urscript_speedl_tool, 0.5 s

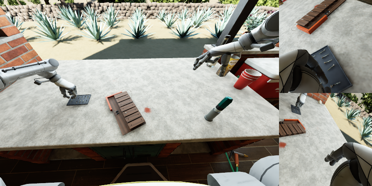R 357 269 419, 0 100 0, -79 0 61, 104, tips 9 -10 133, 26 112 135, 7 112 136, -11 43 71. L -514 525 455, -19 97 -18, -98 -20 -8, 0, tips 18 -39 122, 19 -63 124, 7 -47 80, -11 -43 71. Base. Camera 550, 0 72 69, 100 0 0

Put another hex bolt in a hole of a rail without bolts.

speedl(in_tool([0.000, 0.000, 0.000, 0.00, 0.00, 0.00]), a=5) # right
rq_move(1) # right
set_thumb([0.000, 0.000, 0.000]) # right
set_index([0.000, 0.000, 0.000]) # right
set_middle([0.000, 0.000, 0.000]) # right
set_ring([0.000, 0.000, 0.000]) # right
speedl(in_tool([0.019, -0.011, 0.026, -0.03, -0.04, 0.21]), a=5) # left
rq_move(255) # left
set_thumb([0.000, 0.000, 0.000]) # left
set_index([0.000, 0.000, 0.000]) # left
set_middle([0.000, 0.000, 0.000]) # left
set_ring([0.000, 0.000, 0.000]) # left
set_base([0.000, 0.000, 0.000])
